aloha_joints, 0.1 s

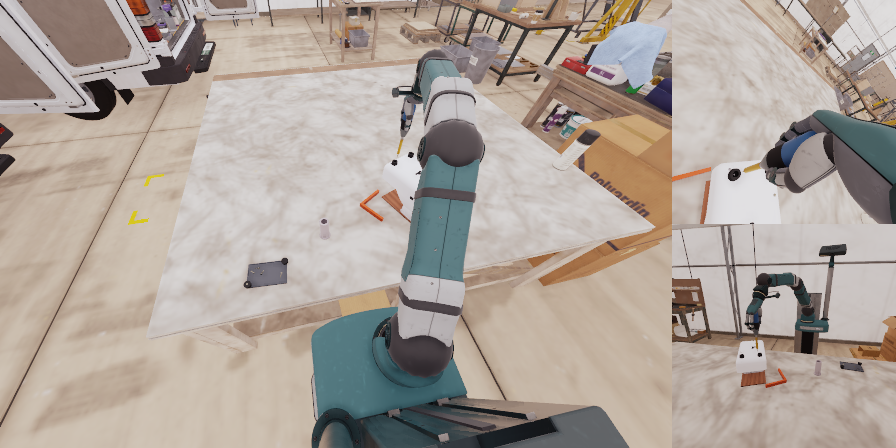R joints 19 42 53 53 -5, 734 -221 358, -9 -2 -100, 96 -27 -8, 28, tips 16 27 124, 24 70 125, 6 69 125. Torso joints 619. Base. Camera 13 160 801, 59 -10 -80, -17 -99 0
[0.335, 0.737, 0.919, 0.917, -0.080, 0.29, 0.016, 0.027, 0.124, 0.024, 0.070, 0.125, 0.006, 0.069, 0.125, 0.619, 0.000, 0.000, 0.000]

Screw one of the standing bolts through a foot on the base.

[0.333, 0.724, 0.947, 0.900, -0.079, 0.14, 0.018, 0.054, 0.114, 0.022, 0.057, 0.122, 0.006, 0.055, 0.120, 0.619, 0.000, 0.000, 0.000]
